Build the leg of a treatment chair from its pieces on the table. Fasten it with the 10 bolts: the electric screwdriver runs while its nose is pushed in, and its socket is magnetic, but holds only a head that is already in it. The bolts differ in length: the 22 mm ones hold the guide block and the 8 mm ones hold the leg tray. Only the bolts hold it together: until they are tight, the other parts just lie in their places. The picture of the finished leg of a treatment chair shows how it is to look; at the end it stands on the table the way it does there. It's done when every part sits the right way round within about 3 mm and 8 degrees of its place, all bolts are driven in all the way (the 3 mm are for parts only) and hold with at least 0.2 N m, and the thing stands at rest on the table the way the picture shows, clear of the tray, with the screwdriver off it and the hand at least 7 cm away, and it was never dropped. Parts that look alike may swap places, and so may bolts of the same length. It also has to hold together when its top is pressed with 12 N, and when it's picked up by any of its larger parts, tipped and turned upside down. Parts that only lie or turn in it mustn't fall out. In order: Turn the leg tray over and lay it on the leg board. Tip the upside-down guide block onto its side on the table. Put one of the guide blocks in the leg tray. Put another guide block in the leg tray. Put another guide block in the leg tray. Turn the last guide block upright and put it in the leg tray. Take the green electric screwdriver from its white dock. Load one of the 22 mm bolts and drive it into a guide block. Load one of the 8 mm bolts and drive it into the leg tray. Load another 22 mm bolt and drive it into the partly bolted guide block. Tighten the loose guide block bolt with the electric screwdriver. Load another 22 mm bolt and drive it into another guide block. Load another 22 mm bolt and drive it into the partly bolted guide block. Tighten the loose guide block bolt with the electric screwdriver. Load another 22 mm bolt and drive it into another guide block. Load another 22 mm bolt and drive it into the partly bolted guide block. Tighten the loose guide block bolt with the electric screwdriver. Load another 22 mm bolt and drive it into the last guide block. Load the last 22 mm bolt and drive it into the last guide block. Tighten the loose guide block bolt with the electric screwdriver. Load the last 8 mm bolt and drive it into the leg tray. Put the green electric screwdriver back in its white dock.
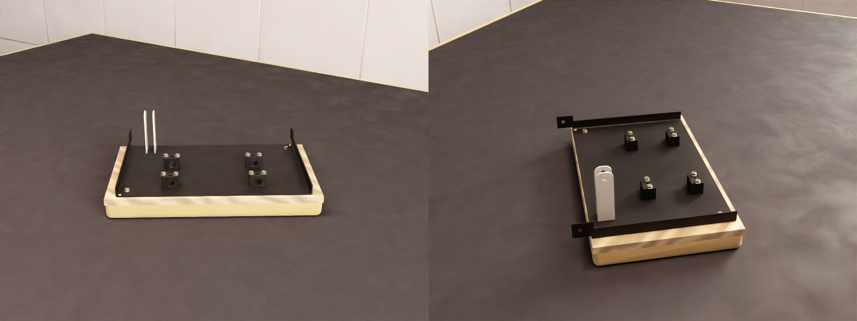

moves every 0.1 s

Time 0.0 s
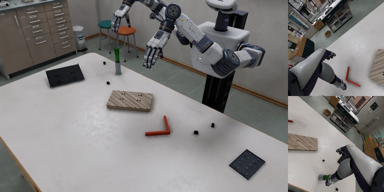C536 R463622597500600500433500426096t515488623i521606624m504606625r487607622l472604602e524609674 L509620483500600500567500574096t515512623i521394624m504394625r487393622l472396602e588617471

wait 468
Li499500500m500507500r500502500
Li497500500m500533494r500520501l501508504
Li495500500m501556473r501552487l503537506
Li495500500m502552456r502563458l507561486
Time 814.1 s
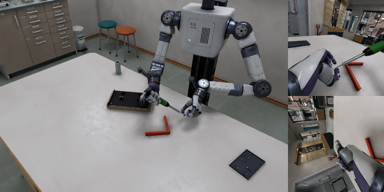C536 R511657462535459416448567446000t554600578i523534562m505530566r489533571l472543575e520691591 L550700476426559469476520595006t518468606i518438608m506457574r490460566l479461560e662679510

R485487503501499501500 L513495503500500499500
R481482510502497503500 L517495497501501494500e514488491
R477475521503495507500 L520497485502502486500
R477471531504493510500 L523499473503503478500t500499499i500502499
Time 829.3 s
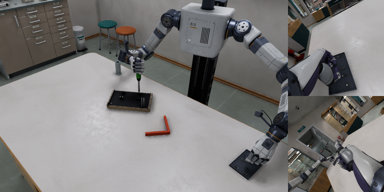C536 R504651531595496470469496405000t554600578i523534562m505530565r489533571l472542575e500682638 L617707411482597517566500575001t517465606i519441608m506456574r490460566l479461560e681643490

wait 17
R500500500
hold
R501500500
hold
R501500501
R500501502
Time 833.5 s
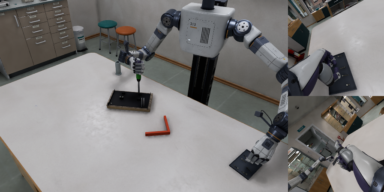C536 R504652531595497470469496405000t554600578i523534562m505530565r489533571l472542575e502683637 L617707411482597517566500575001t517465606i519441608m506456574r490460566l479461560e681643490

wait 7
R499499500
R499499500499500499500
hold
R501500500
hold
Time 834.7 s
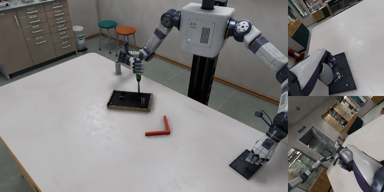C536 R503652531595496470469496405000t554600578i523534562m505530565r489533571l472542575e503684637 L617707411482597517566500575001t517465606i519441608m506456574r490460566l479461560e681643490

R501500501
hold
R499500501
hold
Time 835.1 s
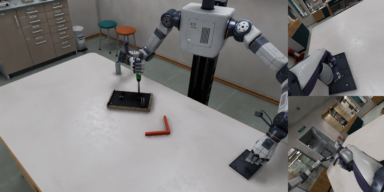C536 R503652532595496470469496405000t554600578i523534562m505530565r489533571l472542575e503684637 L617707411482597517566500575001t517465606i519441608m506456574r490460566l479461560e681643490

R498500500
R499500499
hold
R501499499
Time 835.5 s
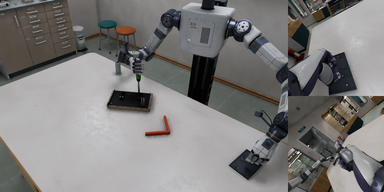C536 R503652531595496470469496405000t554600578i523534562m505530565r489533571l472542575e503684637 L617707411482597517566500575001t517465606i519441608m506456574r490460566l479461560e681643490

R502499499
R501500500
R501500501
R500500501
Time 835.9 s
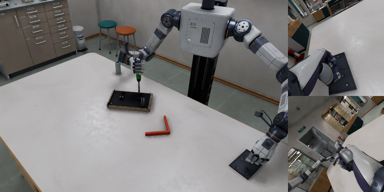C536 R504652531595496470469496405000t554600578i523534562m505530565r489533571l472542575e503684637 L617707411482597517566500575001t517465606i519441608m506456574r490460566l479461560e681643490

hold
R499500500
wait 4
Re502502498
hold
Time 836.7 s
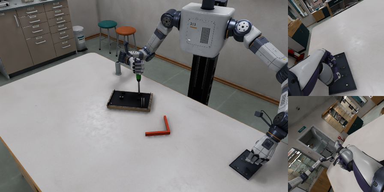C536 R503652531595496470469496405000t554600578i523534562m505530565r489533571l472542575e503684637 L617707411482597517566500575001t517465606i519441608m506456574r490460566l479461560e681643490

hold
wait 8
R500500500501500500500
R501500499501500501500
R501500499501500501500
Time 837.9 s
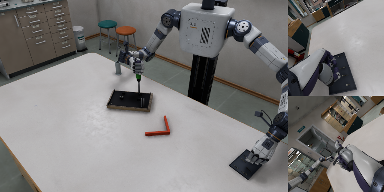C536 R504652531595497470469496405000t554600578i523534562m505530565r489533571l472543575e503684637 L617707411482597517566500575001t517465606i519441608m506456574r490460566l479461560e681643490

R501499499
R501499500
hold
R500500501
hold
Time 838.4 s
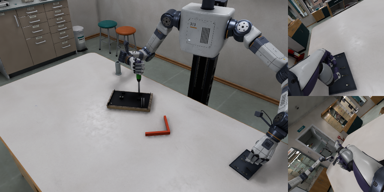C536 R504652531595496470469497405000t554600578i523534562m505530565r489533571l472543575e503684637 L617707411482597517566500575001t517465606i519441608m506456574r490460566l479461560e681643490

R499500501
R499500500
hold
R500500499
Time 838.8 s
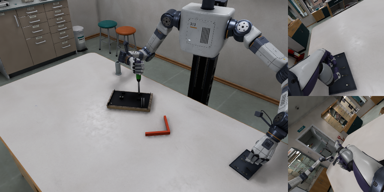C536 R503652531595496470469496405000t554600578i523534562m505530565r489533571l472543575e503684637 L617707411482597517566500575001t517465606i519441608m506456574r490460566l479461560e681643490

R501500499
R501500499
R501500500
R501500501
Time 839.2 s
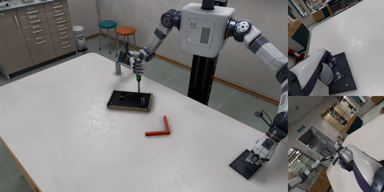C536 R504652531595497470469497405000t554600578i523534562m505530565r489533571l472543575e503684637 L617707411482597517566500575001t517465606i519441608m506456574r490460566l479461560e681643490

R500500501
hold
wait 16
R500502500500500499500
R500503500
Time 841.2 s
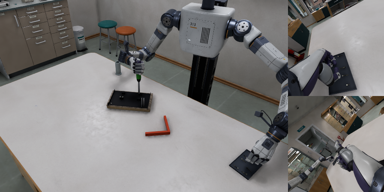C536 R504652531595496470469496405000t554600578i523534562m505530565r489533571l472543575e503684637 L617707411482597517566500575001t517465606i519441608m506456574r490460566l479461560e681643490

R500505500500500499500
R500506500
R499507500
R499507500500500498500
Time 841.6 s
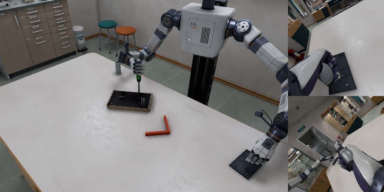C536 R504653531595497470469496405000t554600578i523534562m505530565r489533571l472543575e504684637 L617707411482597516566500575001t517465606i519441608m506456574r490460566l479461560e681643490

hold
hold
hold
R500505499
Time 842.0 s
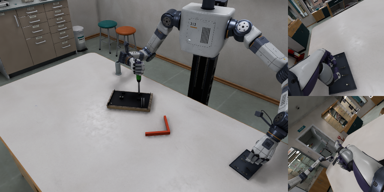C536 R504653531595497469469496405000t554600578i523534562m505530565r489533571l472543575e504684637 L617707411482597516566500575001t517465606i519441608m506456574r490460566l479461560e681643490

L499500500
hold
R499505500
hold
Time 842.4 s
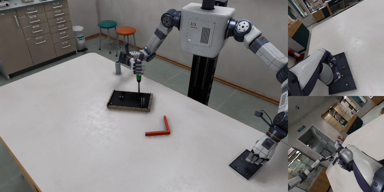C536 R504654531595497470469496405000t554600578i523534562m505530565r489533571l472543575e504684637 L617707411482597517566500575001t517465606i519441608m506456574r490460566l479461560e681643490

R498504500
hold
R498504499
R499504499
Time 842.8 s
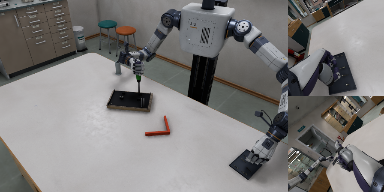C536 R503654531595497470469496405000t554600578i523534562m505530565r489533571l472543575e504684637 L617707411482597517566500575001t517465606i519441608m506456574r490460566l479461560e681643490

R500504499
hold
hold
hold
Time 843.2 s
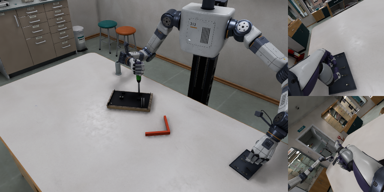C536 R504654531595496470469496405000t554600578i523534562m505530565r489533571l472543575e504685637 L617707411482597517566500575001t517465606i519441608m506456574r490460566l479461560e681643490

hold
hold
hold
hold
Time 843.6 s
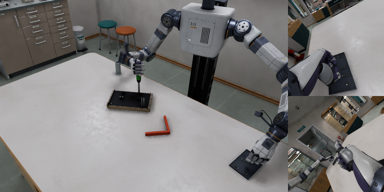C536 R504654531595496470469496405000t554600578i523534562m505530565r489533571l472543575e504685637 L617707411482597517566500575001t517465606i519441608m506456574r490460566l479461560e681643490

hold
hold
hold
hold
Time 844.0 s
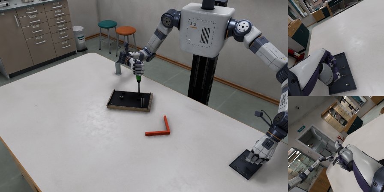C536 R504654531595496470469496405000t554600578i523534562m505530565r489533571l472543575e504685637 L617707411482597517566500575001t517465606i519441608m506456574r490460566l479461560e681643490

hold
hold
R500503500
R500502500
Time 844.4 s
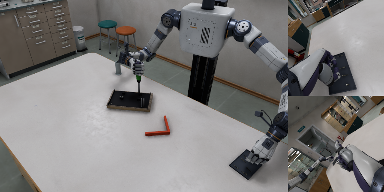C536 R504654531595496470469496405000t554600578i523534562m505530565r489533571l472543575e504685637 L617707411482597517566500575001t517465606i519441608m506456574r490460566l479461560e681643490

R500498500501500500500
R500495500
R500493500
R500492500
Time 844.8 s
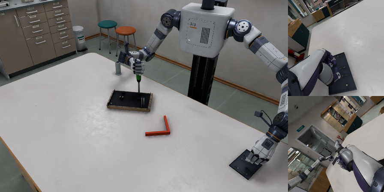C536 R504653531595497470469497405000t554600578i523534562m505530565r489533571l472543575e503684637 L617707411482597517566500575001t517465606i519441608m506456574r490460566l479461560e681643490

R500491500
R500490500
R500485500
R500482500
